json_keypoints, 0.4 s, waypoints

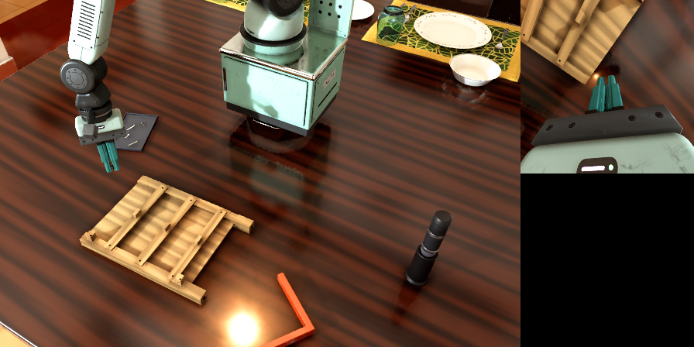R 434 -213 85, 14 16 -98, 76 -65 0, 6. Camera 919 451 813, -61 -34 -71, -49 87 0
{"arm": {"points": [417.0, -232.5, 202.5, 424.5, -204.8, 85.2, 444.2, -221.9, 85.4]}}

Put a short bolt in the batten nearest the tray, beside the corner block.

{"arm": {"points": [504.7, -150.7, 204.3, 493.5, -153.3, 84.5, 512.3, -160.2, 84.5]}}
